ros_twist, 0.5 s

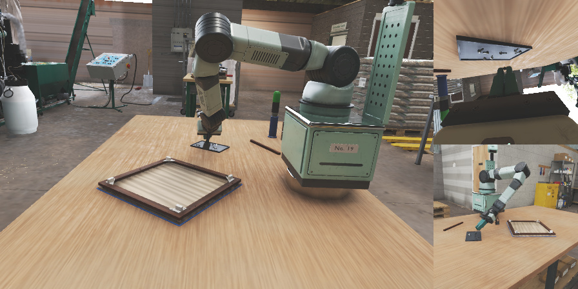R 360 -355 60, 8 -83 -56, 100 10 -1, 6. Camera 373 879 396, -4 -96 -29, -100 3 5

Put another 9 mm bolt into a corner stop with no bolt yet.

twist: {linear: {x: 0.047, y: 0.209, z: 0.013}, angular: {x: 0.15, y: 0.05, z: 0.68}}
gripper: {position: 0.000}
